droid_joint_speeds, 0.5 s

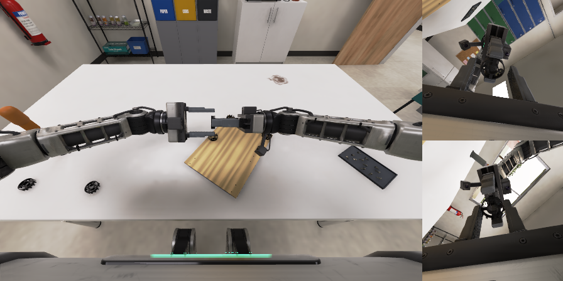R joints 68 50 -95 102 6 38 99, 410 -14 163, 0 100 0, -76 0 65, 37. L joints 59 48 -84 102 -6 36 19, 410 1 164, 0 -100 0, 64 0 77, 56. Torso joints 349. Base. Head 0 52. Camera 115 0 455, 62 0 -79, 0 -100 0

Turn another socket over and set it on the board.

[0.12, 0.10, -0.08, 0.06, -0.17, -0.03, -0.01, 0.75, 0.04, 0.15, -0.02, 0.06, -0.07, 0.06, -0.01, 0.49, 0.000, 0.000, 0.000, 0.000, 0.00, 0.00]
